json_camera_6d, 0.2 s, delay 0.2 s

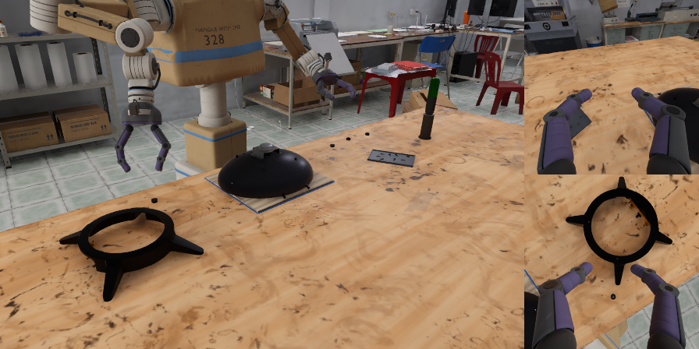R -284 -21 939, 2 100 2, -100 2 -3, 58, tips 0 -37 146, 0 37 147. L 258 -256 1281, 36 66 -66, -93 17 -33, 60, tips 0 38 146, 0 -38 147. Base. Camera 542, 0 -90 -43
{"right": {"position": [-0.284, -0.021, 0.939], "rotation": [0.034, 0.015, -0.999, -0.999, 0.020, -0.034], "gripper": 0.058, "thumb": [0.000, -0.037, 0.146], "index": [0.000, 0.037, 0.147]}, "left": {"position": [0.258, -0.256, 1.281], "rotation": [0.110, -0.732, -0.673, -0.927, 0.169, -0.335], "gripper": 0.060, "thumb": [0.000, 0.038, 0.146], "index": [0.000, -0.038, 0.147]}, "base": [0.000, 0.000, 0.000]}

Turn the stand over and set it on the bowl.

{"right": {"position": [-0.288, -0.010, 0.947], "rotation": [0.034, 0.015, -0.999, -0.999, 0.021, -0.034], "gripper": 0.058, "thumb": [0.000, -0.037, 0.146], "index": [0.000, 0.037, 0.147]}, "left": {"position": [0.258, -0.256, 1.281], "rotation": [0.110, -0.732, -0.672, -0.927, 0.168, -0.335], "gripper": 0.060, "thumb": [0.000, 0.038, 0.146], "index": [0.000, -0.038, 0.147]}, "base": [0.000, 0.000, 0.000]}
